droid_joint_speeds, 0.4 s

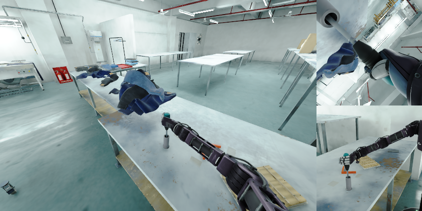R joints 58 27 -64 70 1 -6 -34, 726 -60 228, 100 -8 -3, 8 99 -7, 0, tips 15 38 101, 18 44 104, 4 39 101, -9 40 100, -23 53 92. Torso joints 666. Base. Head 0 30. Camera 143 -2 652, 87 0 -50, 0 -100 0

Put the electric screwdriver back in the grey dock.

[-0.25, -0.18, 0.24, -0.33, -0.19, 0.29, -0.12, 1.00, 0.000, 0.000, 0.000, 0.000, 0.000, 0.000, 0.000, 0.000, 0.000, 0.000, 0.000, 0.000, 0.000, 0.000, 0.000, 0.000, 0.000, 0.000, 0.000, 0.00, 0.00]
